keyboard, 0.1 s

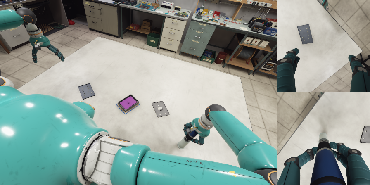R 327 622 266, -2 100 3, -38 -3 92, 27, tips 0 -22 144, 12 22 146, -12 22 146. L -513 478 660, 0 100 0, -95 0 -30, 126, tips 0 75 145, 12 -73 147, -12 -74 147. Base. Camera 1530, 6 74 66, 100 -8 0

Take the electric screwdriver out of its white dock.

R> r2 x15 L> d1 f1 w1 x1 thumb 0 -5 0 index 0 5 -1 middle 0 6 -1
